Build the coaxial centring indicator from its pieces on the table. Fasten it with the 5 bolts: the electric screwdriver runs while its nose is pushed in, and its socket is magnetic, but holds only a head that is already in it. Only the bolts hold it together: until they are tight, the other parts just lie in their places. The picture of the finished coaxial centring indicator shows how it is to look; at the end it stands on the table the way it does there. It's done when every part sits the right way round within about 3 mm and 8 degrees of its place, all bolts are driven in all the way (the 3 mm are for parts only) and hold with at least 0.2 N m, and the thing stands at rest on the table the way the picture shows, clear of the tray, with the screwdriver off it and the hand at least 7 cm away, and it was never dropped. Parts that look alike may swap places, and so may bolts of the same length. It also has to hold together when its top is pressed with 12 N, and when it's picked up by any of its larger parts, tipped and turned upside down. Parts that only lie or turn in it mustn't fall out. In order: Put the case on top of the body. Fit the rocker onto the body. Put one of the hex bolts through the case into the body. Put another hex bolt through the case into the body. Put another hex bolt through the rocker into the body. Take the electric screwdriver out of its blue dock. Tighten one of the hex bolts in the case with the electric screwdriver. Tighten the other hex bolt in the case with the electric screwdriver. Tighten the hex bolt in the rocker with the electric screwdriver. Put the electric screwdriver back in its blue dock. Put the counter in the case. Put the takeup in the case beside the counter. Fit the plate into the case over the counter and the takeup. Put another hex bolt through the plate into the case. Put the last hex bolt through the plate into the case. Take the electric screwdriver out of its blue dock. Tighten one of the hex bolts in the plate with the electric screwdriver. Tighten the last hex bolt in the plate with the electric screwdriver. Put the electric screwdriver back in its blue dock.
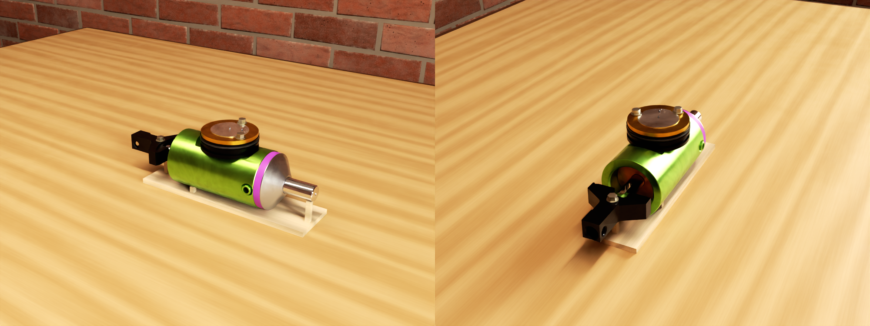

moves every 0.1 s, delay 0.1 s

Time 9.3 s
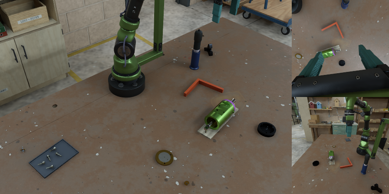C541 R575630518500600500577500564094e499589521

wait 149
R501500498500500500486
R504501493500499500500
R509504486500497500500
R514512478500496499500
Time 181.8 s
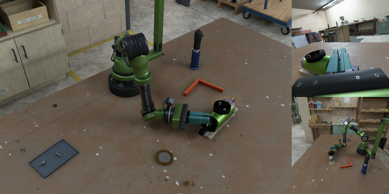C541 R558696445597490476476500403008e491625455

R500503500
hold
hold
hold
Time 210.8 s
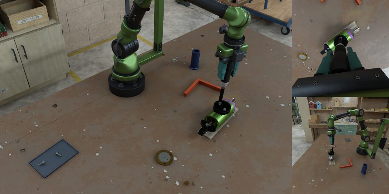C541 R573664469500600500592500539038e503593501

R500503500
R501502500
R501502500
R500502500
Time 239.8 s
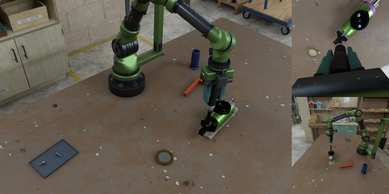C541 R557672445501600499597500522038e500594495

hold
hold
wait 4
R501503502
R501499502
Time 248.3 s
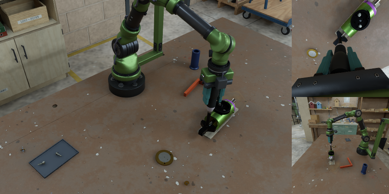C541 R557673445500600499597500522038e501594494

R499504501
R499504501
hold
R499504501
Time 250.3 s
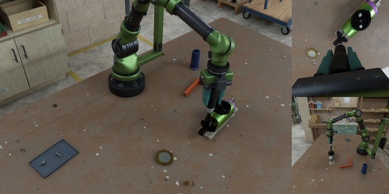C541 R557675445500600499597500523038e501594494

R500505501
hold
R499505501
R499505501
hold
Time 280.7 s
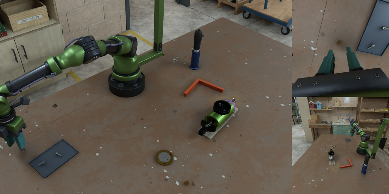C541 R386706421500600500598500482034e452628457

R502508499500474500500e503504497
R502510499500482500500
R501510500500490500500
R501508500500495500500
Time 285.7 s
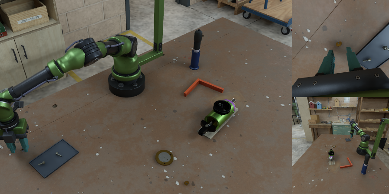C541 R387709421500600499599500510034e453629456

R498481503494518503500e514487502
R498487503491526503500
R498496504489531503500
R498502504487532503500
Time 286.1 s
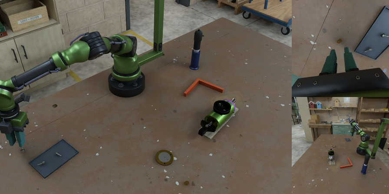C541 R386704423493599489597504475010e459624457

R498505504486532502500
R497505505485532500500e513496499
R497505505485532498500
R498506505484531497500
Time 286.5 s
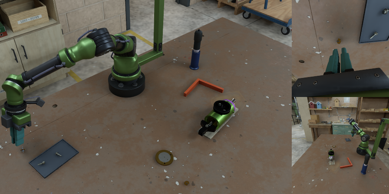C541 R385706425484595473575494434010e464622457

R498505504483531496500
R498505505483530495500
R498505505482529494500e504498500
R498505504481528493500
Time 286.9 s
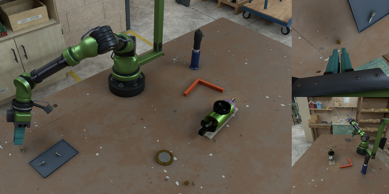C541 R384708427475587458538469413010e466620458

R497504504480528492500
R498504505479527490500
R498504505479526489500
R498505504480524489500
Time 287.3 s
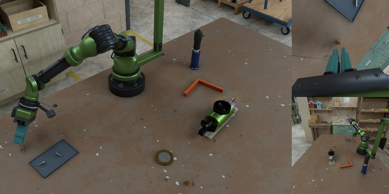C541 R383710429467577445497441419010e465620459

R498506505481521490500
R499507504485516491500
R499506503490510494500
R500505501495505497500
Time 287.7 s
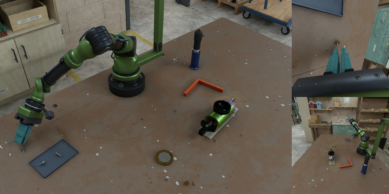C541 R382712430462568438471427438010e462621458

R501504500498502499500
R501504500499501499500
R500503500
hold
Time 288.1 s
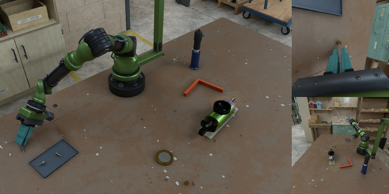C541 R383714431461567437468426441010e462623457

hold
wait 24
R500501499501499500500
R501501497503498499500
R501502496503498499500
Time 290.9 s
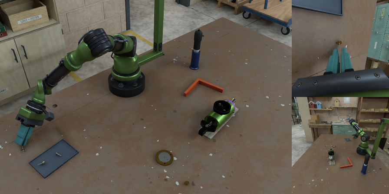C541 R383714430462568437468427440010e461622457

R501502496502499500500
R501502497
R501501498
hold
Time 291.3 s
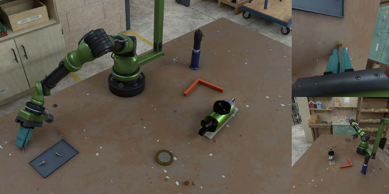C541 R383715429463570439469428437010e462623457

R500501499
R500501499500500500490
hold
hold
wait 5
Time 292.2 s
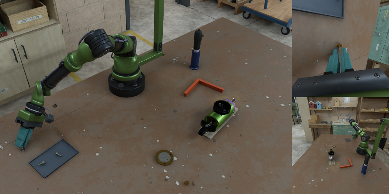C541 R383715429463570439469429437001e462623457

hold
hold
hold
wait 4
R500498500
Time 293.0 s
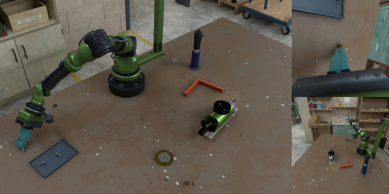C541 R383715428463570438469428438000e462623457

R500494500
R499491500
R500491500
R500493500
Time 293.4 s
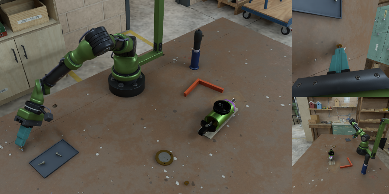C541 R383712428463570439469428437000e463621458

hold
hold
hold
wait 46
R501496500
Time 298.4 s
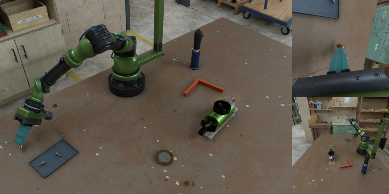C541 R383711429463570439469428437000e463620459

R502489499501499499500
R505482498504499498500
R511477496507499497500
R517475495510498496500e521479514
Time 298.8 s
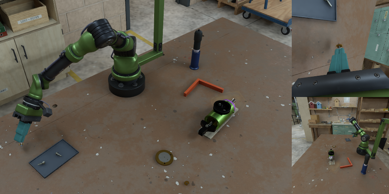C541 R386704428466574442468433433000e466614463

R519476495512498495500
R520478494513497495500
R522479492514497494500
R524478491515497493500
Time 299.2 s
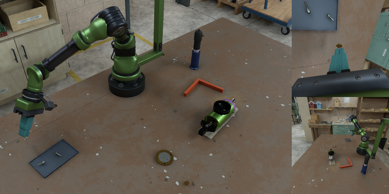C541 R394694425474586455466449421000e476608467

R527476492517497492500
R531474492518496491500
R538473491519495491500
R543474490519494492500
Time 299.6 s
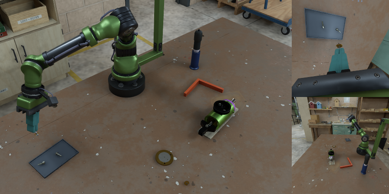C541 R408683421487597478467475409000e483609466

R547477489516493492500
R550481489513492493500e515501501
R553485489510492494500
R554491488507491496500
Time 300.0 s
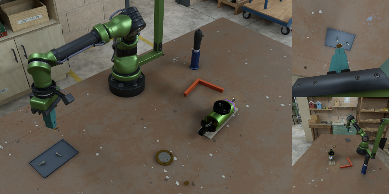C541 R428675416497600497476496403000e490609467

R554495488504491497500
R554497489502491498500
R555499490501491499500
R555500492500492499500
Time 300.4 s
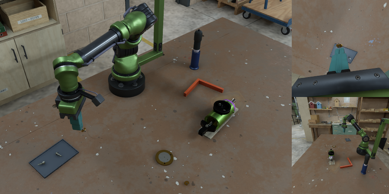C541 R452673412500600500489500401000e499607472

R554500494500492499500
R553501496500491500500e524500514
R554501498500491500500
R554500501500491500500
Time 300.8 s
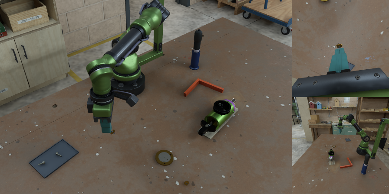C541 R475673410500600500501500400000e510607478

R554498503500491499500
R553499505500491499500
R554500507500491500500
R554500509500492500500e519502518
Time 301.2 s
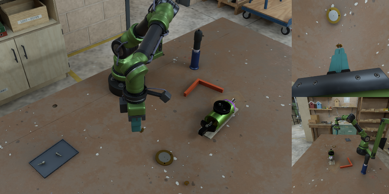C541 R498673412500600500515500401000e517606486

R553500512500492500500
R551499516500491500500
R550498519500491499500
R549497521501491499500
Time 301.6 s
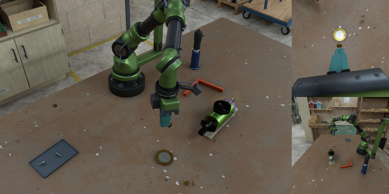C541 R520672418500600500527500404000e523606495

R549498524501491500500
R549498526500491500500e512501524
R547499528499491500500
R544500530499492501500
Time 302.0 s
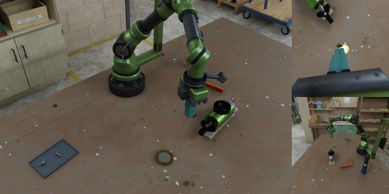C541 R540672429499600500540500408000e528606505

R542501532498491503500
R540503533496491506500
R537507534493491509500
R533511533491492511500
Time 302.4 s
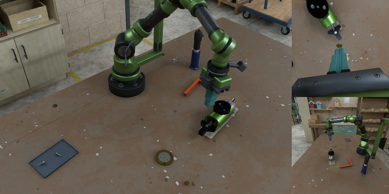C541 R558673443491599493551498414000e532608518

R527514531490492513500e511511530
R523517530489493516500e507509524
R520520532487494519500e503505516
R518522531486494520500e504506510
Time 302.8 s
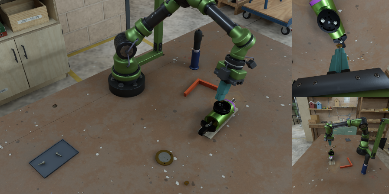C541 R568680456470592475560498420000e536612529

R516523528487494517500e509512507
R513523521491496514500e513517506
R508518513495498509500e511514502
R504513505498499504500
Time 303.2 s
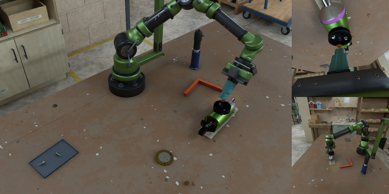C541 R573689465454579460565500424000e540618531

R502508502e502502497
R501504500500500500500
R500502499e499497494
hold
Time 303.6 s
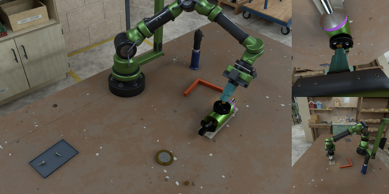C541 R574692466453579460566500424000e541618530

hold
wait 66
R500500500500499500500
R500501500501496499500e495492496
R500501500502494498500
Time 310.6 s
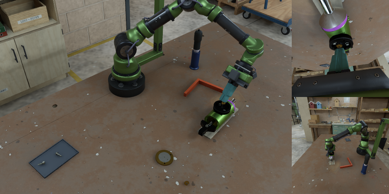C541 R574692466454579459567500425000e540617529

R500501500502495498500e492489494
R500501501502496499500
R500500500501497499500e495493494
R500500500501497499500
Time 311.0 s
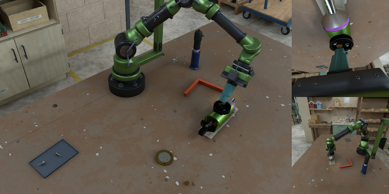C541 R574692466459581459572501430000e537613526

hold
Re498497495
hold
hold
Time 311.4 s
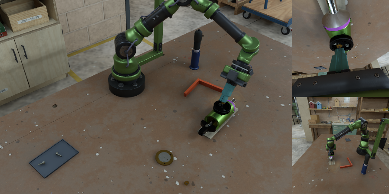C541 R574692466460582458573501432000e536612525

hold
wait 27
R500501500500500499500
R500502500501500498500
R500503500e498497493
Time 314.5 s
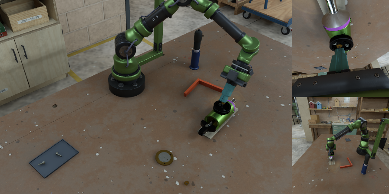C541 R574693466461582458573500432000e535611525

R500503499
R500502499
R500503500
R500503500
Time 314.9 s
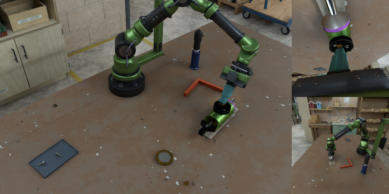C541 R574694465461583459573500432000e535611523

R500503500
R500503500
hold
hold
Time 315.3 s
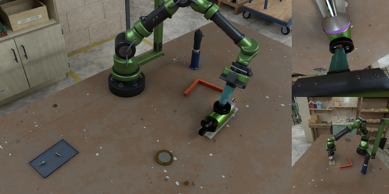C541 R574695466461583459573500432000e536611523

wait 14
R500501500500500500514
R500501500500500500507
hold
hold
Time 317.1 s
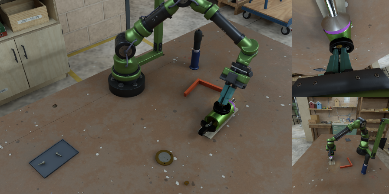C541 R574695466461583459573500432009e536612523

hold
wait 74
R500498500
R500493500
R500487498501499500500
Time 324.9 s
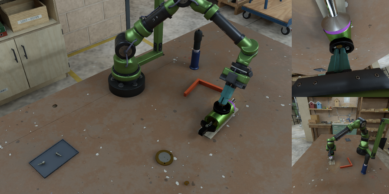C541 R574694466461583459573500432004e535611523

R497482492502498500500
R493482483504495500530
R487488470508490500500
R481495459512487500500
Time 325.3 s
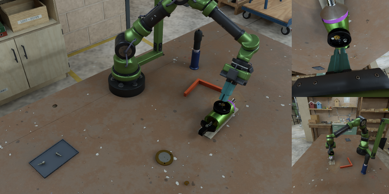C541 R572687461464585461577503436004e531607519

R477501453513485500500
R476504452513484499500
R475506452513483499500
R475507451512483498500
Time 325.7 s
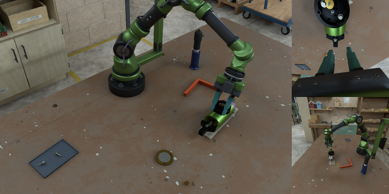C541 R562688441472591470589513456034e525604504

R476511452512483497500
R476513453511483497500
R476514454511483497500
R477514454510482496500
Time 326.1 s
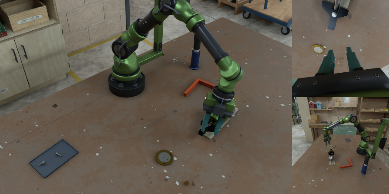C541 R551693421482596481597515482034e520608488

R478515455510482496500
R479516456509482495500
R478519457508483495500
R479521458507484495500
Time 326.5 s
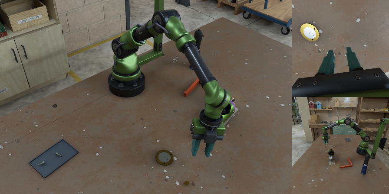C541 R542699401492599492599509510034e513618470

R482522464506485495500
R485521472505488496500
R491518482503493497500
R496513491501496498500
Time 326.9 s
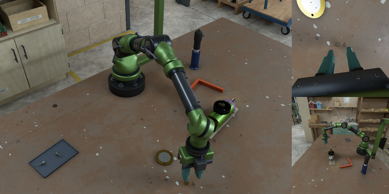C541 R535708388499600500596501529034e508632457

R500508496
R501505498
hold
R500501500
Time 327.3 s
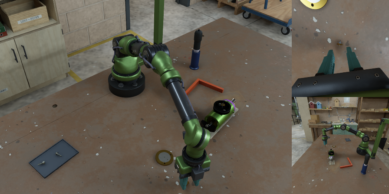C541 R534712386500600500595500531034e508634456

hold
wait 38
R500500500500501500497
R500500502500505500509
R499500505500510500500
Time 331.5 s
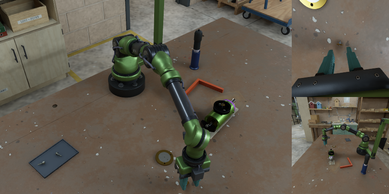C541 R534712386500600500595500530034e508633456

R498500508500516500500
R498500509500520500497
R498503508500518500500
R498507505500514500500
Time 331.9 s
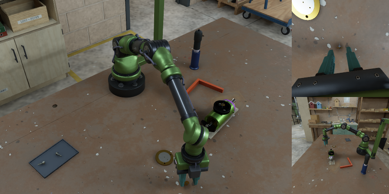C541 R534712389500600500600500506033e509629459

R500509503500508500500
R500508501
R500506501500501500497
R500504500
